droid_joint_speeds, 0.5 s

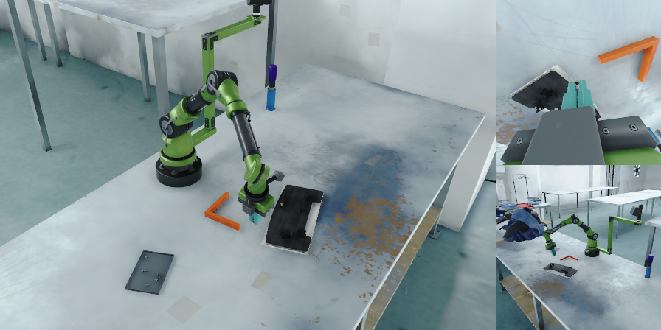R joints 3 41 -27 85 1 90 28, 423 -120 92, -15 25 -96, -99 1 16, 6. Camera 996 -1009 1005, -47 68 -56, 81 58 3

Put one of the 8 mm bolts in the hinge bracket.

[-0.54, 0.08, 0.01, 0.01, 0.00, -0.77, 0.39, 1.00]
